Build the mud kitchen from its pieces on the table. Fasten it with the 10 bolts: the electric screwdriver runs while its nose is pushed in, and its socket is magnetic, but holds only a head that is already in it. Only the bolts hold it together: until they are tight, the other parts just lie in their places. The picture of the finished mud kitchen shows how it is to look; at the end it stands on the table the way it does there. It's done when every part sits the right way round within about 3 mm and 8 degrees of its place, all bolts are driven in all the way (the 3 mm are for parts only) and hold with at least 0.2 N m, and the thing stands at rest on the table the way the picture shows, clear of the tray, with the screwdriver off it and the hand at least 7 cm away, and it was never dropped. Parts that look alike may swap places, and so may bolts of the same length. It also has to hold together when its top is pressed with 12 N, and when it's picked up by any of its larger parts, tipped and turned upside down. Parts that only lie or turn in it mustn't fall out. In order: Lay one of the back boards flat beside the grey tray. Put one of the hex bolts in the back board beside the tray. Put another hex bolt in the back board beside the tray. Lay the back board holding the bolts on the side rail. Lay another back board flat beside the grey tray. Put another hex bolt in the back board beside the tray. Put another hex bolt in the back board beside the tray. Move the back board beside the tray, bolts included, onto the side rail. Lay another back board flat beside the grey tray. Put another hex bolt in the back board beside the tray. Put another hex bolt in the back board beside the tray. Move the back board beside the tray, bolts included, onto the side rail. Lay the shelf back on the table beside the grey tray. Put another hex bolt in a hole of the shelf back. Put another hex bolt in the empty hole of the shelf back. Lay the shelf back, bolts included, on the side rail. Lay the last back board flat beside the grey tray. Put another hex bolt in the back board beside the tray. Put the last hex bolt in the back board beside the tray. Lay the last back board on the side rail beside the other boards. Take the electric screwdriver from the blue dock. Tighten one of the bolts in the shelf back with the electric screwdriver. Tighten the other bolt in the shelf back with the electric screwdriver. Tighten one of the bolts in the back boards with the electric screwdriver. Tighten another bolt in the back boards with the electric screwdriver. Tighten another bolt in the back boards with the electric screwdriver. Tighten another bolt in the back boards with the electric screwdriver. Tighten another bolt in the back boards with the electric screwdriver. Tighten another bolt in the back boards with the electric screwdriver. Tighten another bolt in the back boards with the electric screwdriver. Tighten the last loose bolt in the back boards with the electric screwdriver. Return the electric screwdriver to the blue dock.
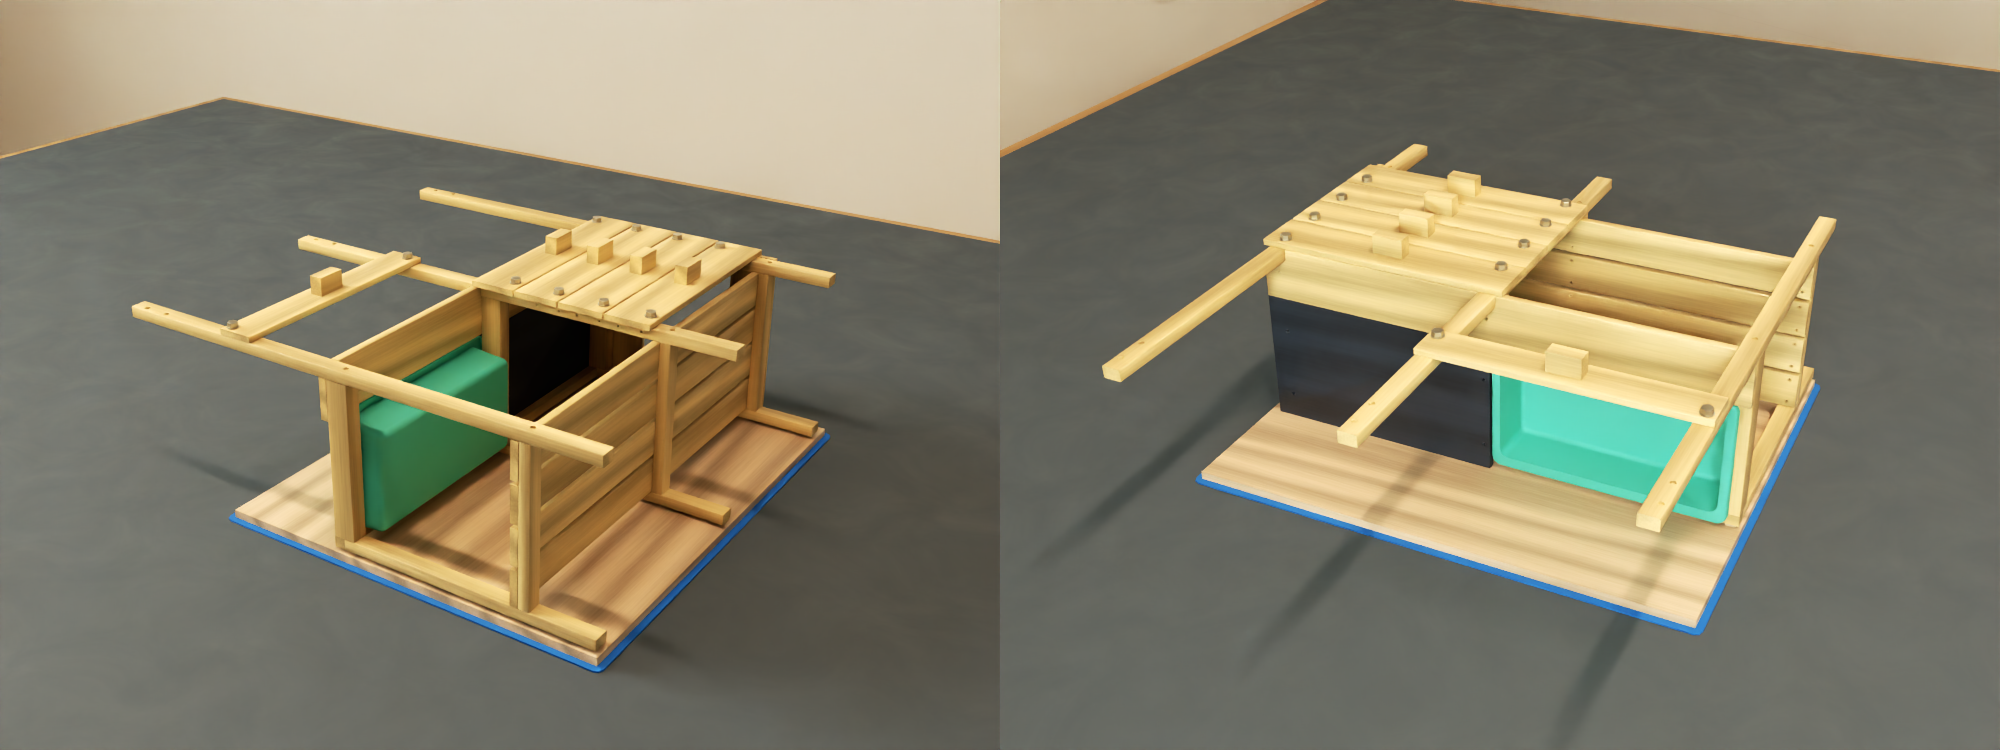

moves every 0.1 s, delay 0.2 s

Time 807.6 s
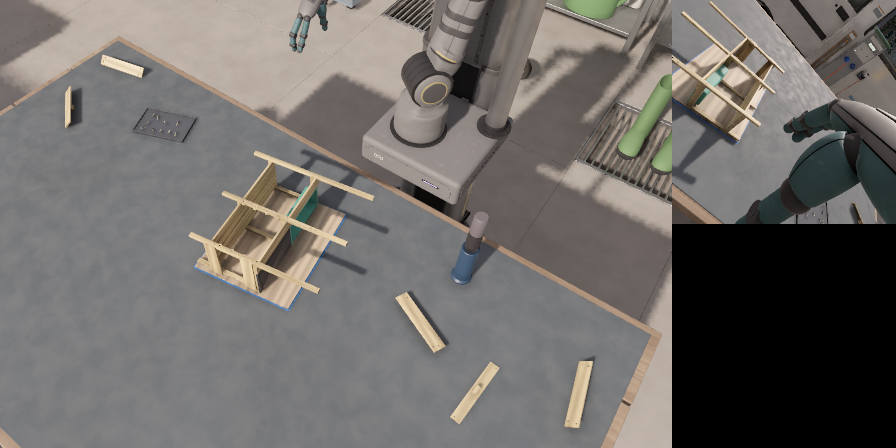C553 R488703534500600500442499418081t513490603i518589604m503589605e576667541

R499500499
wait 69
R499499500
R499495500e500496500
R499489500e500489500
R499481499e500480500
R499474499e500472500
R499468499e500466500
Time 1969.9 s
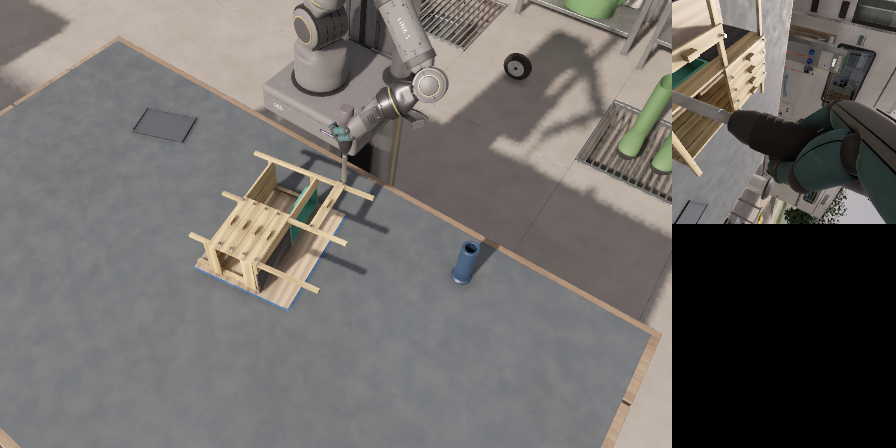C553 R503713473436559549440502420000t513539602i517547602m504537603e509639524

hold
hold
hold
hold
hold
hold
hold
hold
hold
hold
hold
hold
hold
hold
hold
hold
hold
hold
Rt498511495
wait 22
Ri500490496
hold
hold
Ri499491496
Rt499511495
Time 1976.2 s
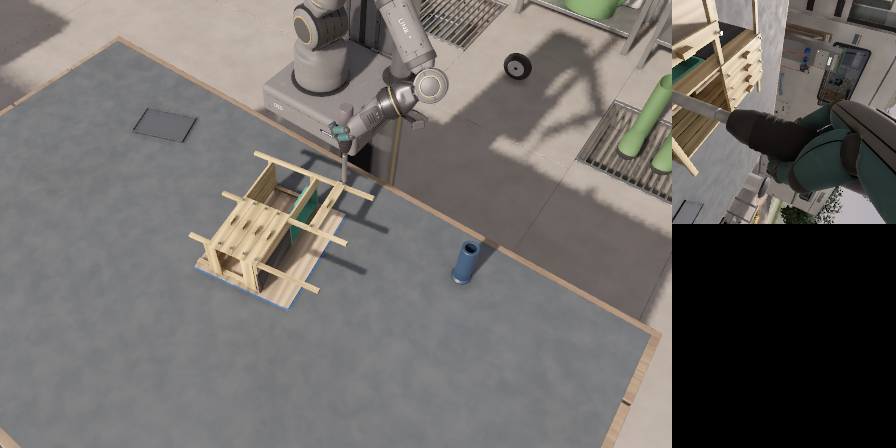C553 R503713473434558549440500420000t513539602i518547602m504537603e509640524

hold
hold
hold
hold
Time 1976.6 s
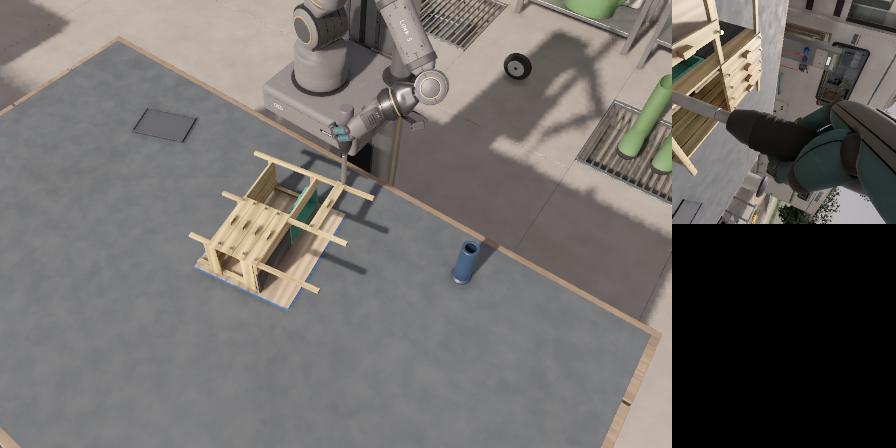C553 R503713473434557549440500420000t513539602i518547602m504537603e509640523

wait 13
Rt500511496
hold
hold
Rt499512495i499491496
hold
hold
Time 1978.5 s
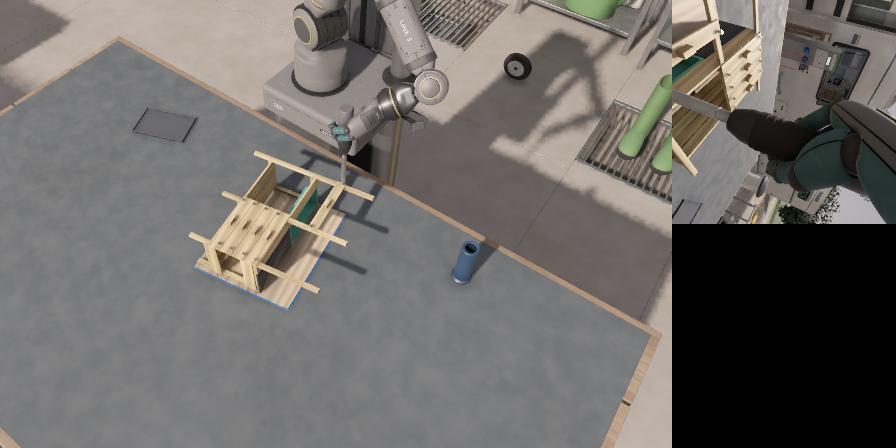C553 R503713473434557549440500420000t513539603i518547602m504537603e509640523

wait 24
R498501501
R498504503
R498506504t500512495
R499505502
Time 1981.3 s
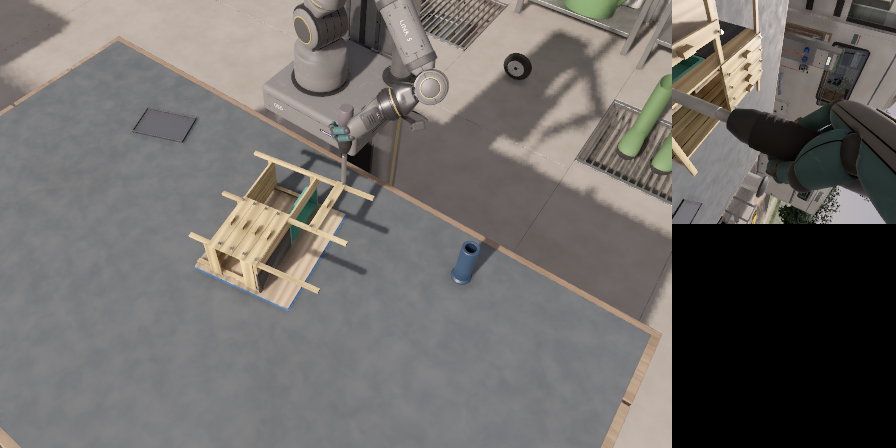C553 R503713473434557549440500420000t513539603i518547602m504537603e509640523

R499503501
R499502500
R499502500
R499503500
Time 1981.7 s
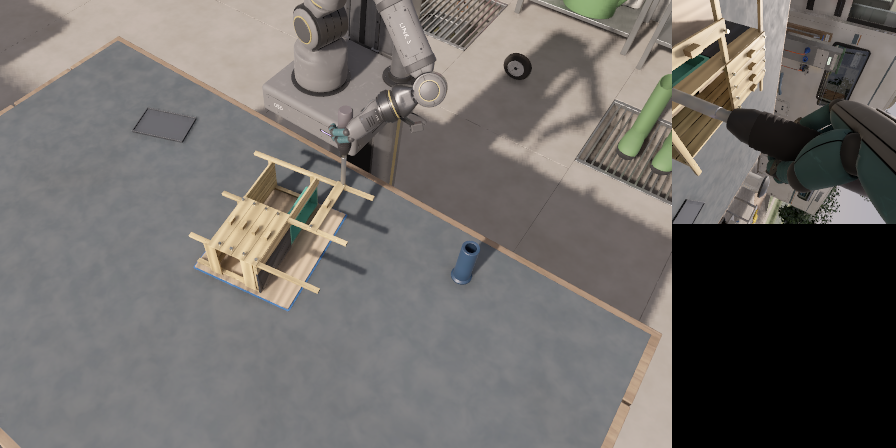C553 R503715474434557549440500420000t513539603i518547602m504537603e510640523

hold
R499503500
hold
R498501501
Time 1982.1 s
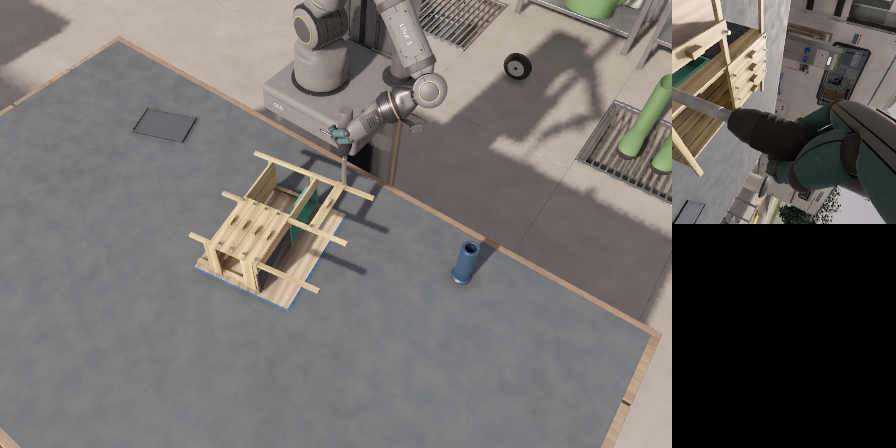C553 R503716474434557549440499420000t513539603i518547602m504537603e510640522

R498501501
R498502500
R498503499
R498503499
